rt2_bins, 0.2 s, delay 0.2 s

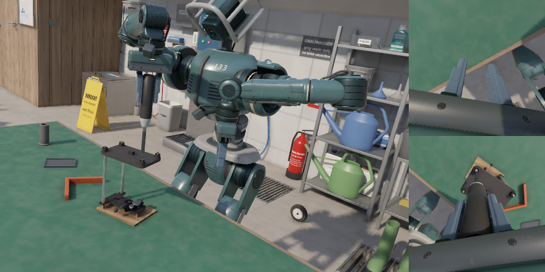R 463 100 1146, 0 0 -100, 87 -50 0, 32. L 311 262 991, 0 1 -100, -71 -71 -1, 30. Base. Camera 1056 824 1348, -73 -62 -30, -67 73 13

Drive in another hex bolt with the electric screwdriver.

0 130 131 125 128 128 128 255 128 128 128 128 128 128 185 128 128 128
